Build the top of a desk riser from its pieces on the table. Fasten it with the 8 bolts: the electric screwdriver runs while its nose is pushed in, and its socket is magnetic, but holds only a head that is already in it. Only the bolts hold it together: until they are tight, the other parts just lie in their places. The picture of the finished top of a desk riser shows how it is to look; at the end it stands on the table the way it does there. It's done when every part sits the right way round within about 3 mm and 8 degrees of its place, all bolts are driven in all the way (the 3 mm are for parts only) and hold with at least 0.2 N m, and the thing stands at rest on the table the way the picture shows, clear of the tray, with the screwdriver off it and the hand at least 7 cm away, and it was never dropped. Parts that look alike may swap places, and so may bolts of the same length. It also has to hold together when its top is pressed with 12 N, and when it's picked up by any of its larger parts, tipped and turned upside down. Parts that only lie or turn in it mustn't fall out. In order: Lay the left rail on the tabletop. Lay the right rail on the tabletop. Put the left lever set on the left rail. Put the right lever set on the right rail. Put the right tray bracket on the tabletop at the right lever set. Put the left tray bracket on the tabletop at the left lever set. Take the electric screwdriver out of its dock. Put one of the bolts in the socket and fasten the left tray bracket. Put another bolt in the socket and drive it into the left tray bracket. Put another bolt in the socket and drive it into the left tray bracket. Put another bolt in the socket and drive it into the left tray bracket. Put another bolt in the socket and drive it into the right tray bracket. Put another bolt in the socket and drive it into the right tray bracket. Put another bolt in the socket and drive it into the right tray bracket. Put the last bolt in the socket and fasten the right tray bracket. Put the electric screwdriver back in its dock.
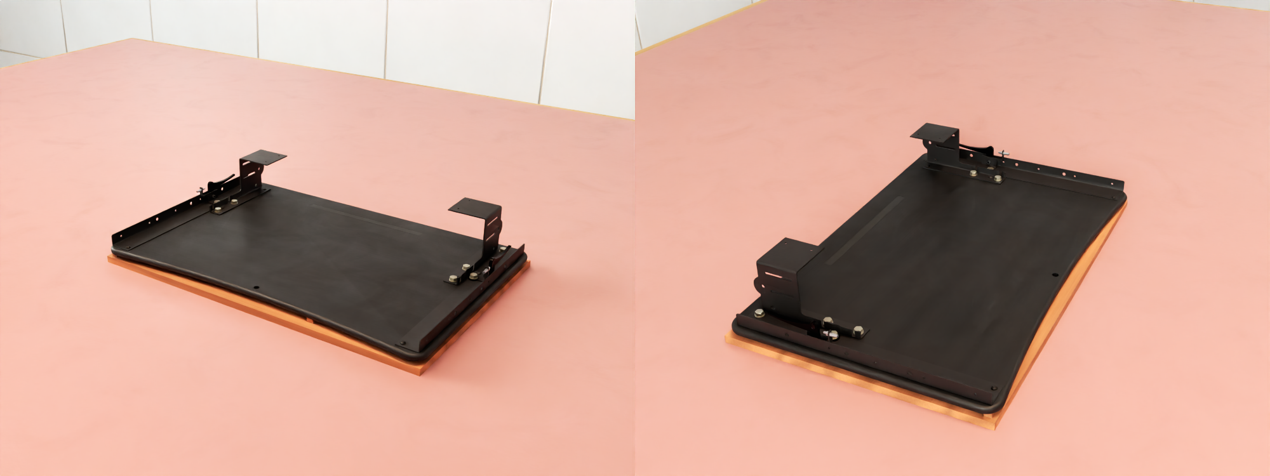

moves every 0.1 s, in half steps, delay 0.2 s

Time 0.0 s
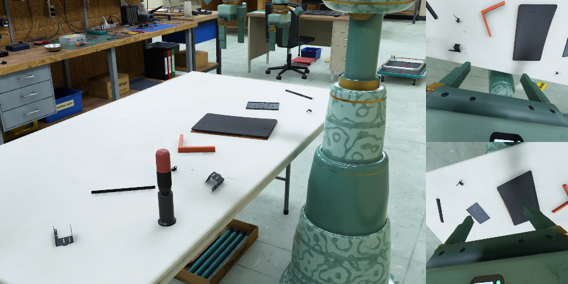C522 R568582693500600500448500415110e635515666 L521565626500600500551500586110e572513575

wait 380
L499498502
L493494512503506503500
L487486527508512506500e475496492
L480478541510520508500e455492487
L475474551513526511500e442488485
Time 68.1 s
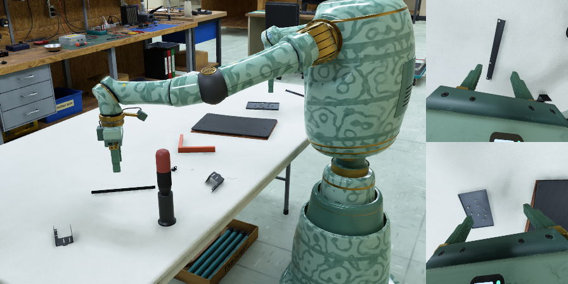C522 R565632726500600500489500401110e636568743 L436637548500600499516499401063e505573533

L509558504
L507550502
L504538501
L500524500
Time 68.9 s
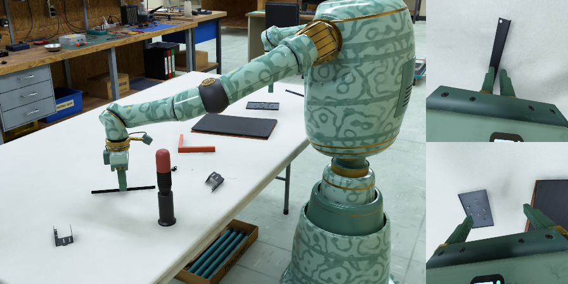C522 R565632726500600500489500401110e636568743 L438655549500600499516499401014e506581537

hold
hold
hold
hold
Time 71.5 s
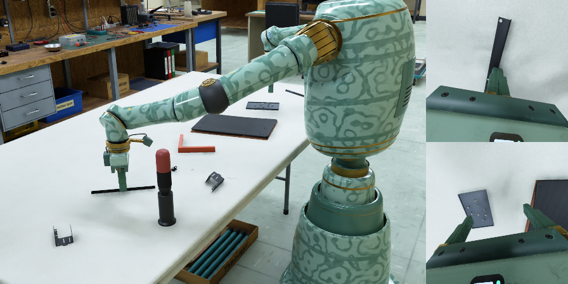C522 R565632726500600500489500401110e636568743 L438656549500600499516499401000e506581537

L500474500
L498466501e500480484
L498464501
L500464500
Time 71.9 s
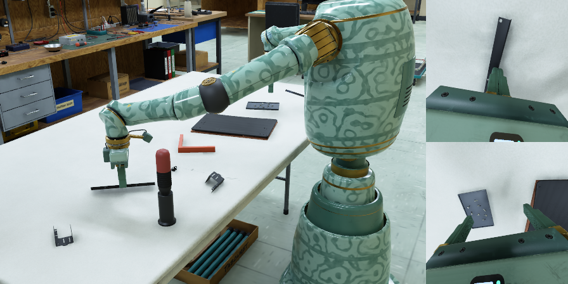C522 R565632726500600500489500401110e636568743 L438652549500600499516499401000e506580536

L501472502
L502482499
L502492501
hold
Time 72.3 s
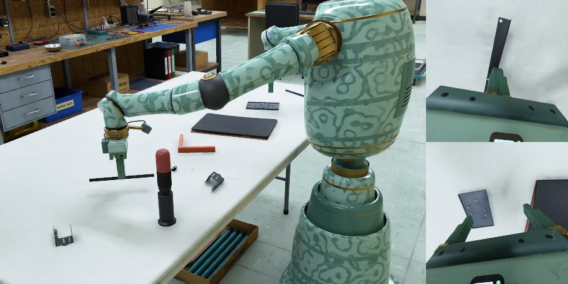C522 R565631726500600500489500401110e636569743 L438646549500600499516499401000e506576532

hold
hold
hold
hold
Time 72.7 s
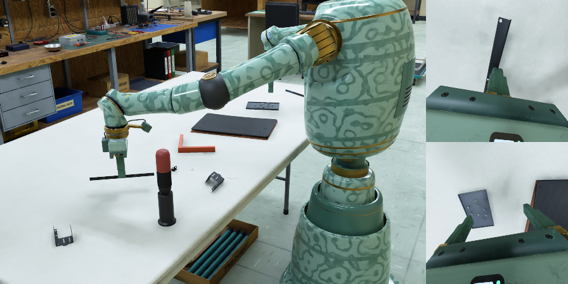C522 R565632726500600500489500401110e636569743 L438645549500600499516499401000e506576532

hold
hold
hold
hold
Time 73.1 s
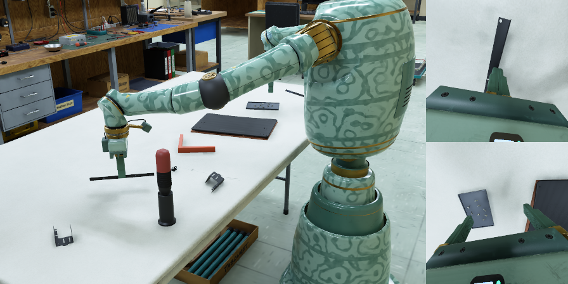C522 R565632726500600500489500401110e636569743 L438645549500600499516499401000e506576532

hold
hold
hold
hold
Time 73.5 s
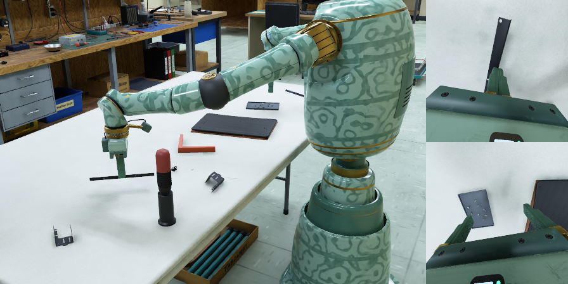C522 R565632726500600500489500401110e636569743 L438645549500600499516499401000e506576532

hold
hold
hold
hold
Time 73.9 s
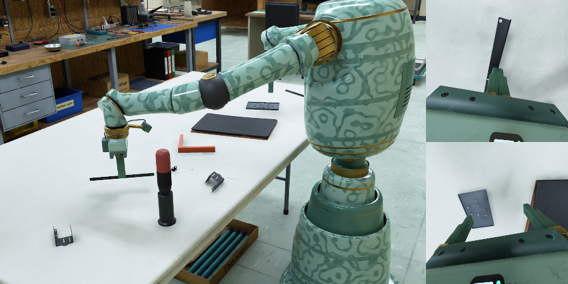C522 R565632726500600500489500401110e636569743 L438645549500600499516499401000e506576532

hold
hold
hold
R500500500 L502498501
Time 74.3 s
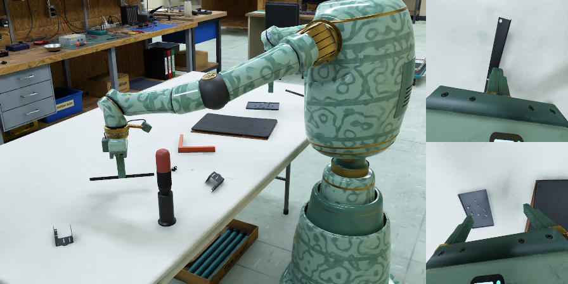C522 R565632726500600500489500401110e636569743 L438645549500600499516499401000e506576532

R495500505 L513498509501498502500
R491498513 L526498520501496502500
R489496522 L543496534500490500500
R485496527 L557496549499486498500
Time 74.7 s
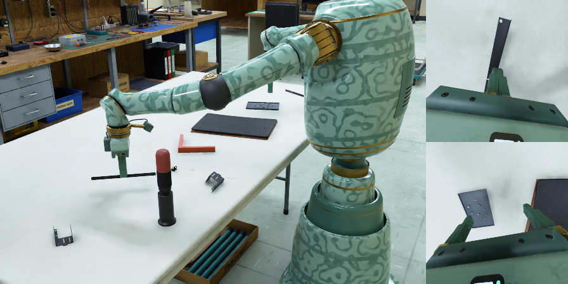C522 R565632727501600500489500401110e636569743 L440645551499600499517499401000e507576531

R480498532 L570498559499484498500
R477498537 L580500565502482499500
R479498537 L580498565502482499500
R481498530 L580498565499482498500
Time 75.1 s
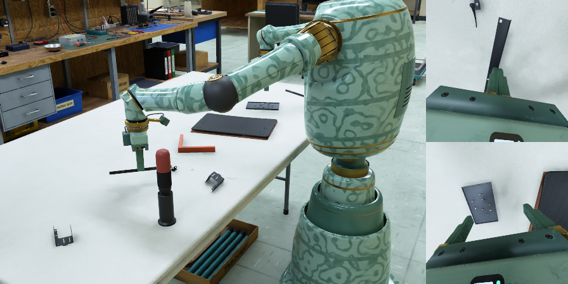C522 R562631732501600499489499401110e633569743 L450645560499600499525499403000e510575523

R485498523 L578498566499482498500
R490498517 L579498568501482498500
R496498507 L579496568501482498500
L578496566502482499500e492502515
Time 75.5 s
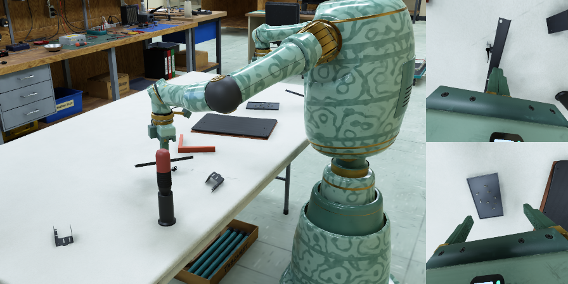C522 R557631739501600499489499401110e630569743 L469645576499600499539499408000e512575520

R500500500 L579498568500482500500
L577498568499482498500
L576498566499482498500
L578496566501482498500
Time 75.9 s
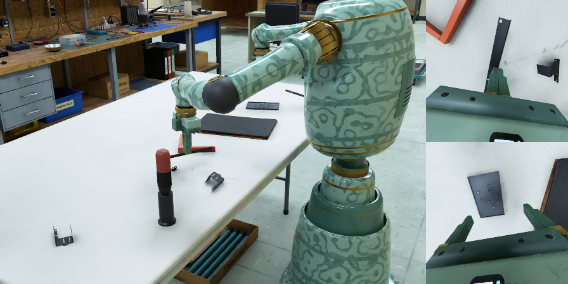C522 R557631740500600500489500401110e629569743 L484644588498600499550500413000e511576523

L578496564502482499500
L581496567500482500500
L579498568500482500500
L580500565499482498500
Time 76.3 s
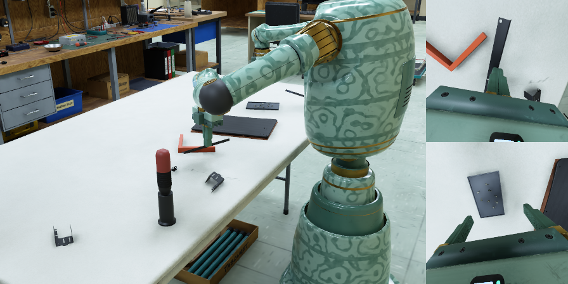C522 R557631740500600500489500401110e629569743 L502644604499600499563500422000e508580531

L582498565499482498500
L582496565500482500500
L582498565502482499500
L582498565502482499500
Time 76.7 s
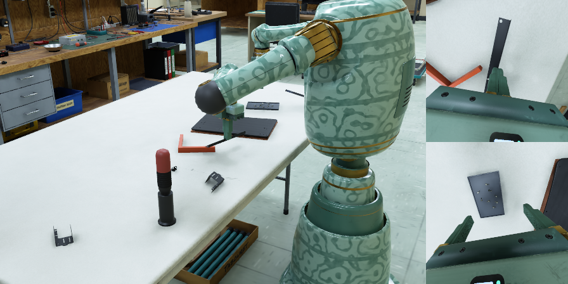C522 R557631740500600500489500401110e629569743 L519644619499600499572500431000e505584546

L578496566500482500500
L579496568499482498500
L578496566499482498500
L580498563502482499500e525512593
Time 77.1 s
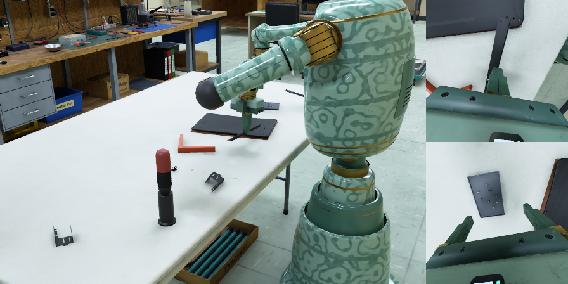C522 R557631740500600500489500401110e629569743 L536643633499600499581500441000e504587565

L580498565502482499500
L581496567502482499500
L578494566500482500500
L578494564500482500500e549502586
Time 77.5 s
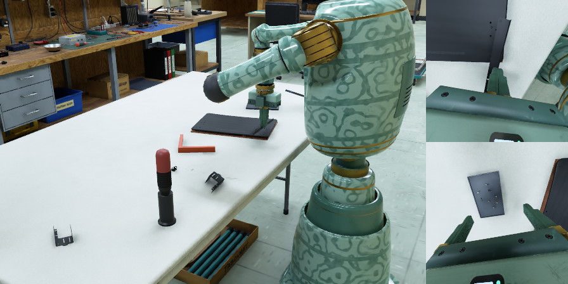C522 R557631740500600500489500401110e629569743 L551643645500600499587500451000e509589586

L572496559502484499500
L567498554502486499500
L551500542502488499500
L535500528502492499500
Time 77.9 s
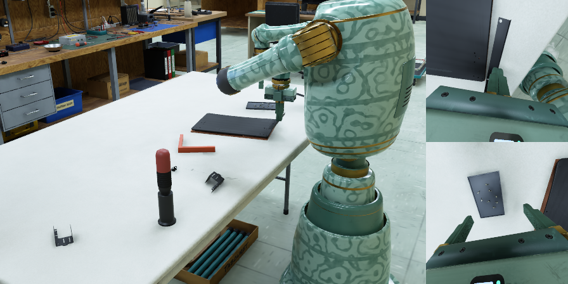C522 R557631740500600500489500401110e629569743 L567643659499600499593500463000e519588605

L516500512
hold
L500498500
hold
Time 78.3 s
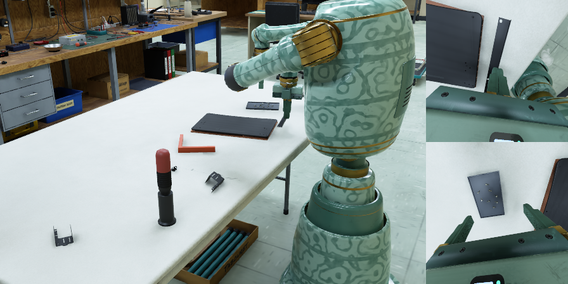C522 R557631740500600500489500401110e629569743 L575643666499600499595501469000e526588613

hold
hold
hold
hold
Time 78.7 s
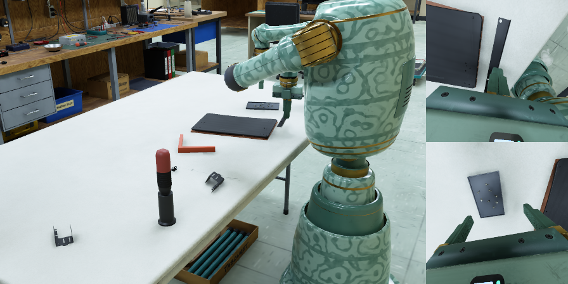C522 R557631740500600500489500401110e629569743 L575643666499600500595500469000e525588613

hold
hold
hold
hold
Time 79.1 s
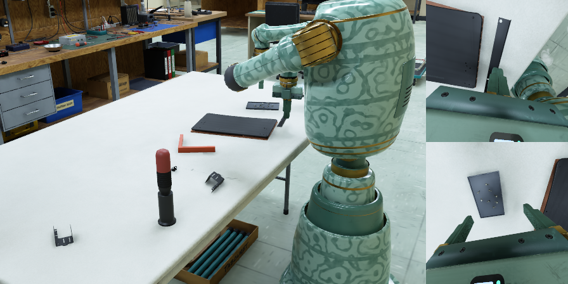C522 R557631740500600500489500401110e629569743 L575643666499600500595500469000e525588613

hold
hold
hold
hold
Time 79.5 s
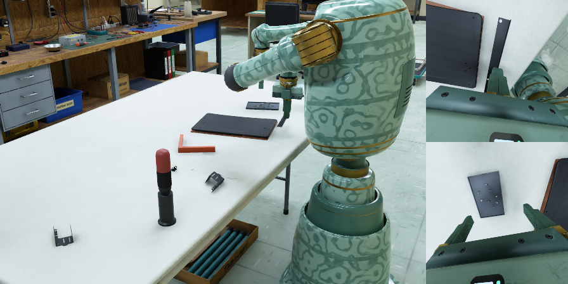C522 R557631740500600500489500401110e629569743 L575643666499600500595500469000e525588613

hold
hold
hold
hold
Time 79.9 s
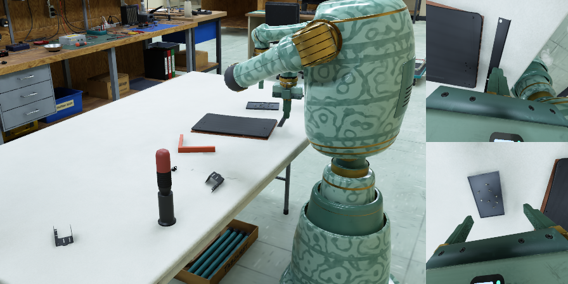C522 R557631740500600500489500401110e629569743 L575643666499600500595500469000e525588613

hold
hold
hold
hold
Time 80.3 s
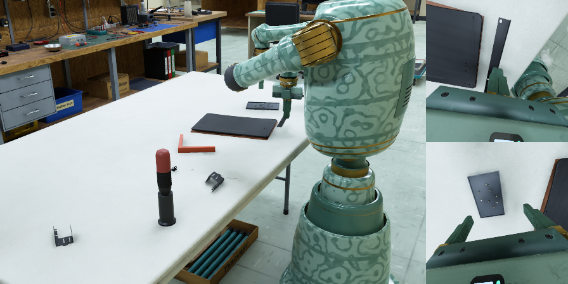C522 R557631740500600500489500401110e629569743 L575643666499600500595500469000e525588613

hold
hold
hold
hold
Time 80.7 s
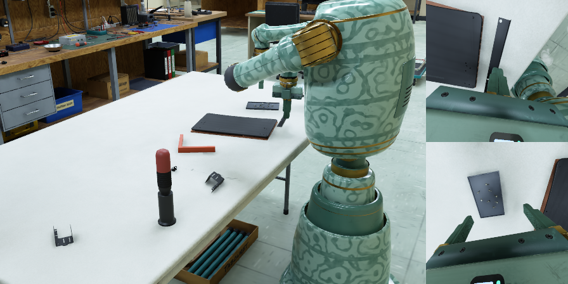C522 R557631740500600500489500401110e629569743 L575643666499600500595500469000e525588613

hold
L496502501
L488502501
L474504505
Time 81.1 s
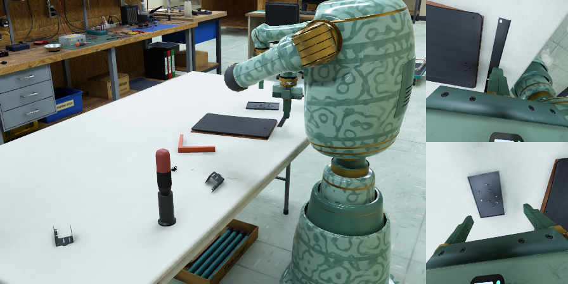C522 R557631740500600500489500401110e629569743 L575643666499600500595500469000e525588613

L463504510
L458508514
L458512514e496512485
L463516510
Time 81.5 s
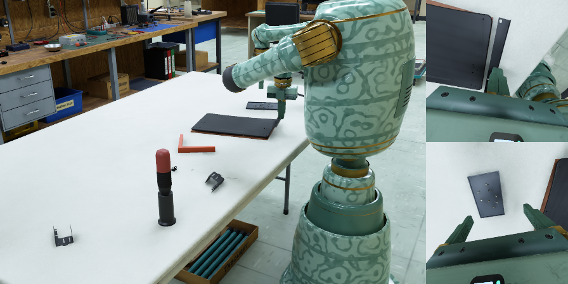C522 R557631740500600500489500401110e629569743 L569644668500600500595500469000e524588611

L474520505
L486522502
L494520502
L500514500
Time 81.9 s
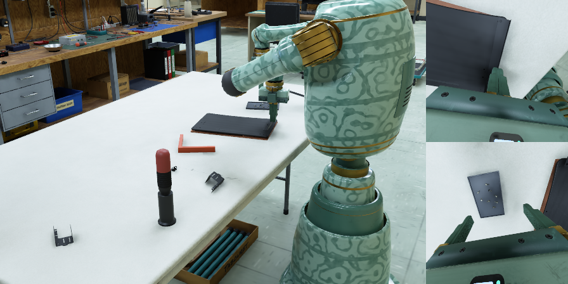C522 R557631740500600500489500401110e629569742 L563647669500600499595500469000e523591608

L502508499
hold
hold
hold
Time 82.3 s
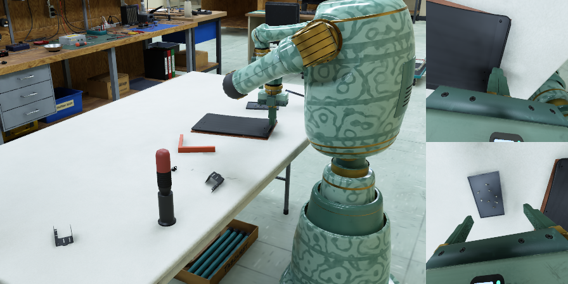C522 R557631740500600500489500401110e629569742 L562651670499600500595500469000e524593607

hold
hold
hold
hold
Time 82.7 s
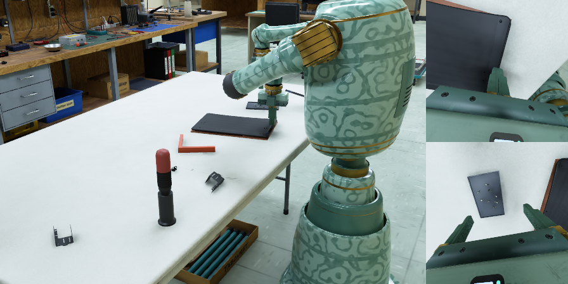C522 R557631740500600500489500401110e629569742 L562651670499600500595500469000e524593607

hold
hold
hold
hold
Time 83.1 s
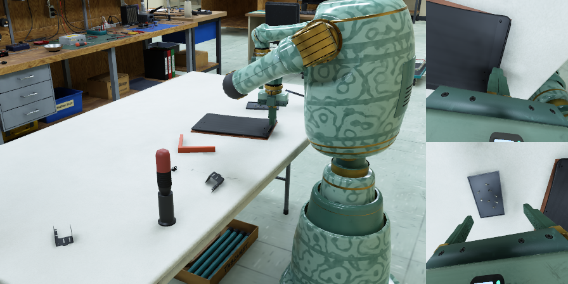C522 R557631740500600500489500401110e629569742 L562650670499600500595500469000e524593607

hold
hold
hold
hold
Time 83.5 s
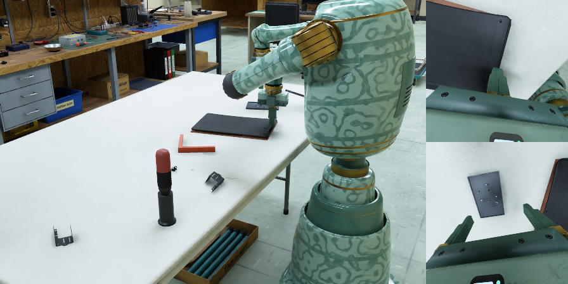C522 R557631740500600500489500401110e629569742 L562650670499600500595500469000e524593607

L500500500500498500500
L500502500
L502504499
L499504498
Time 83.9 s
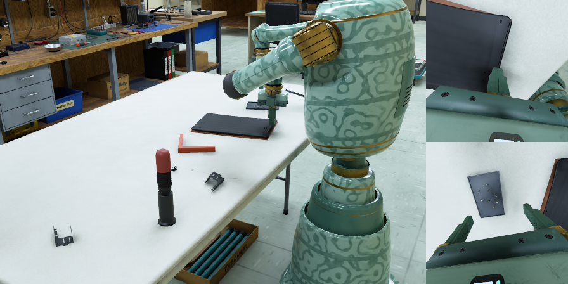C522 R557631740500600500489500401110e629569742 L562651670499600500595500470000e524593607

L499504498
L500502500
hold
L500500500
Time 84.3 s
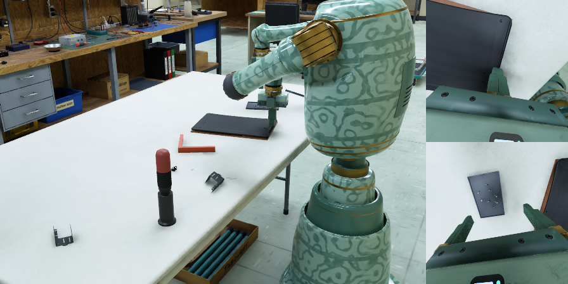C522 R557631740500600500489500401110e629569742 L562651670500600500595500469000e524593607

L500502500500500500514
L500502500500500500508
hold
hold
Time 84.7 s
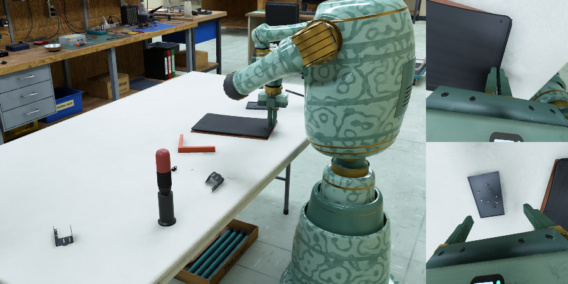C522 R557631740500600500489500401110e629569742 L562652670499600500595500470013e525593607

L501500498
L501504498
L500508500
L498508501
hold
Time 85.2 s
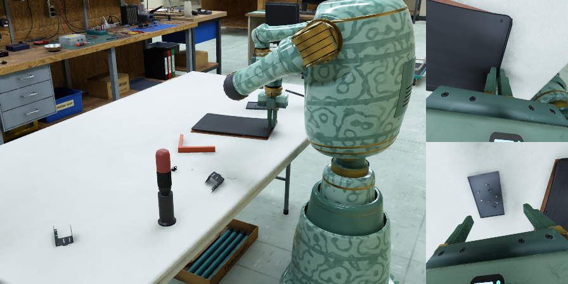C522 R557631740500600500489500401110e629569742 L562653670499600500595500470006e525594607

L499502498
L501502496
L503502495
L503502497
L506502498
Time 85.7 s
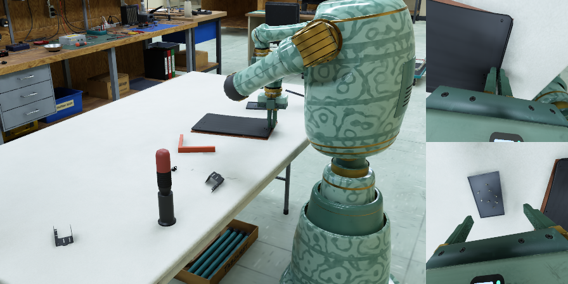C522 R557631740500600500489500401110e629569742 L562653670500600500595500470006e525594607

L505502503
L503502503
L501502504
L498502501
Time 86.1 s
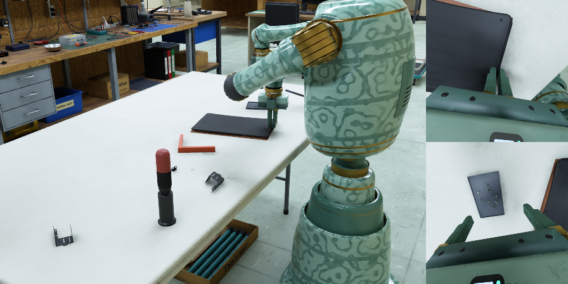C522 R557631740500600500489500401110e629569742 L562653670499600500595501470006e525594607

hold
L497502497
hold
L499502496
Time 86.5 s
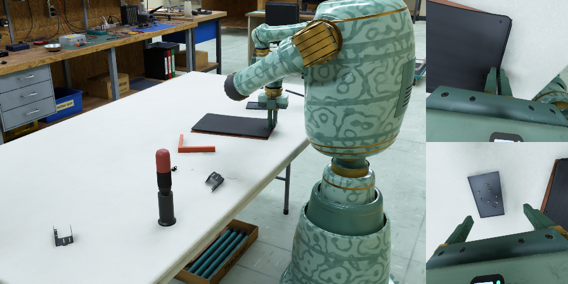C522 R557631740500600500489500401110e629569742 L562653670500600500595500469006e525594607

L501504498
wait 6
L501500498
L501496498500500500507
L500486500
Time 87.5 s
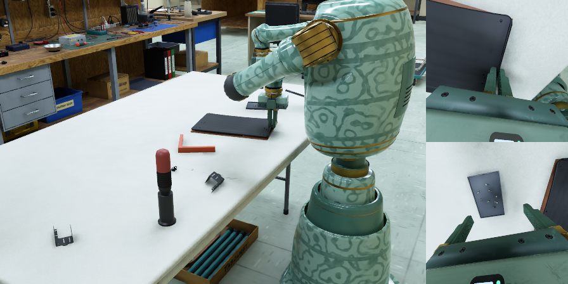C522 R557631740500600500489500401110e629569742 L562653670499600500595501470006e525594607

L500476500500500500522
L502468499
L499464498500500500515
L499468498
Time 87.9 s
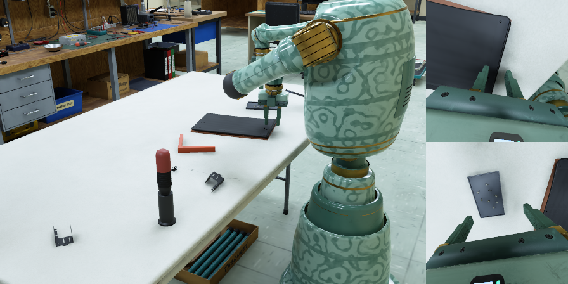C522 R557631740500600500489500401110e629569742 L562651670499600500595501470035e524593607

L500476500
L500484500
hold
L500498500
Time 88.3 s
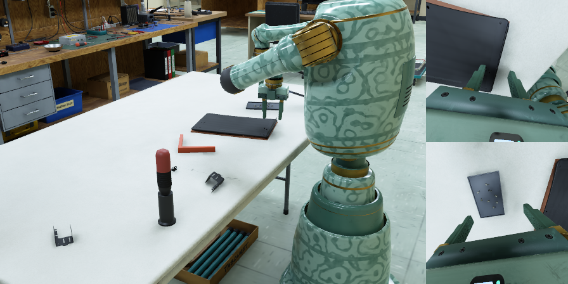C522 R557631740500600500489500401110e629569742 L562644670499600500595500470050e522589608

hold
L502500499
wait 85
R502498499500500500497
R505500505500502500500
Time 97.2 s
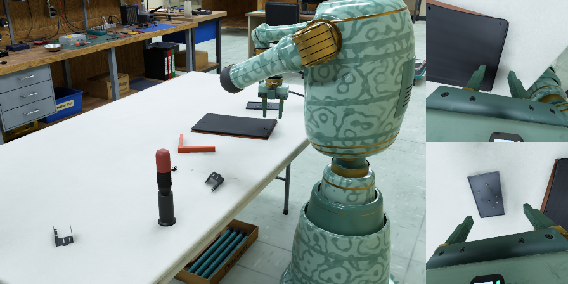C522 R557631740500600500489500401110e629569742 L562643670499600500595500470050e522588609

R514500515500506500494
R529502531500514500500
R542504548500522500492
R552504560500526500500
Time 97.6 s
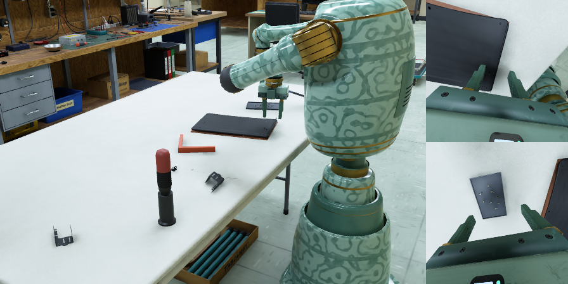C522 R558631741501600500487500401101e631569743 L562643670499600500595500470050e522588609

R558506567500530500492
R563508570500532500500
R565508569500532500496
R566508567502532499500
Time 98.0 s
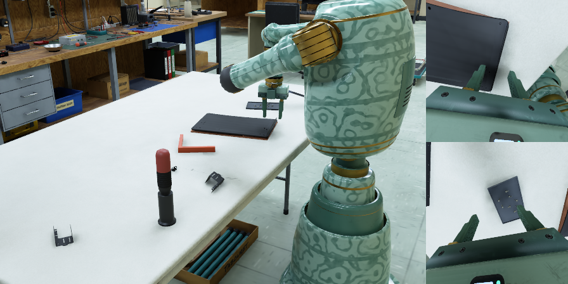C522 R570633755500600499466499406085e640567743 L562643670500600500595500470050e522588609

R564506567502532499500
R565506569500532500500
R565508571501532502500
R565506571502532499500
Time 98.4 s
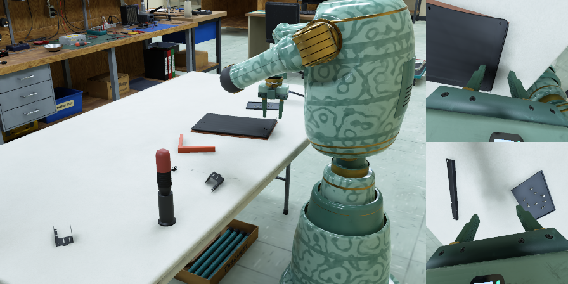C522 R584635770500600499444500417081e649565743 L562643670500600500595500470050e522588609

R565504569502532499503
R562504566500530500500
R554506560500528500496
R542506548502522499500
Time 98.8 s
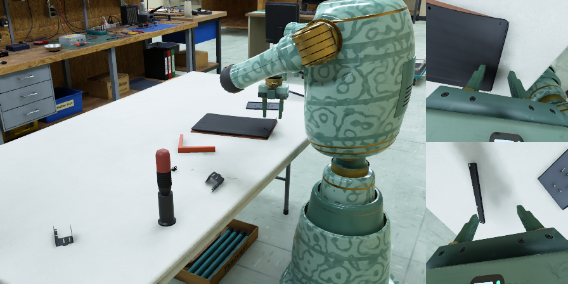C522 R596636784500600499428500431084e654564742 L562643670499600500595500470050e522588609

R530506533502514499500
R517502518502508499500
hold
hold
